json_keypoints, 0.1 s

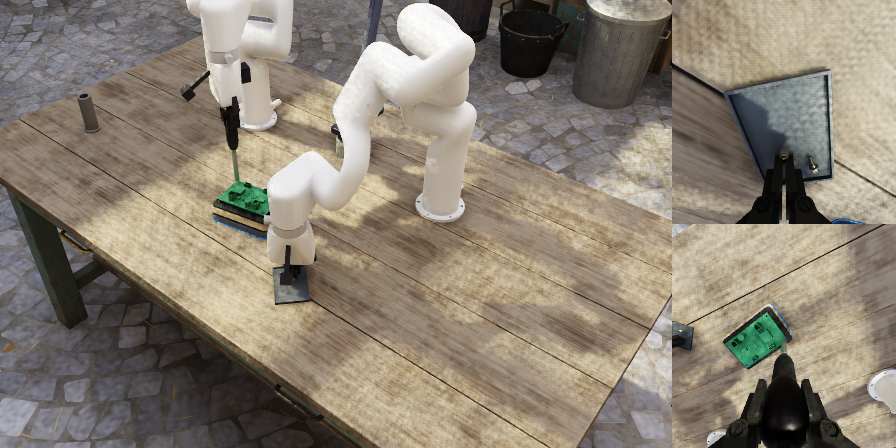R 368 -88 1020, 1 1 -100, -42 -91 -1, 34. L 486 210 790, -13 -9 -99, 57 -82 0, 3. Camera 1283 988 1878, -59 -48 -65, -63 77 0
{"right": {"points": [366.8, -88.9, 1140.0, 379.1, -63.8, 1020.2, 356.6, -112.7, 1019.7]}, "left": {"points": [501.5, 220.1, 908.3, 492.9, 200.2, 789.7, 479.8, 218.8, 789.7]}}

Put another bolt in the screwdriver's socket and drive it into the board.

{"right": {"points": [366.7, -89.0, 1134.0, 374.2, -74.5, 1014.1, 361.5, -102.1, 1013.8]}, "left": {"points": [501.6, 220.2, 908.3, 492.1, 201.3, 789.7, 480.6, 217.7, 789.7]}}
